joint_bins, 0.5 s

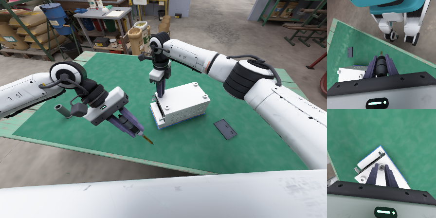R joints 80 1 -79 52 -104 92 -13, 566 -13 151, -1 0 -100, 89 -46 -1, 24. L joints 67 53 -71 120 -75 76 -97, 326 90 202, -23 -50 -84, -40 83 -39, 30. Torso joints 392. Base. Camera 143 -4 591, 58 -3 -81, -5 -100 0

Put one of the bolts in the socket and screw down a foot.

130 124 128 119 128 128 124 0 128 128 128 128 128 128 128 0 128 128 128 128
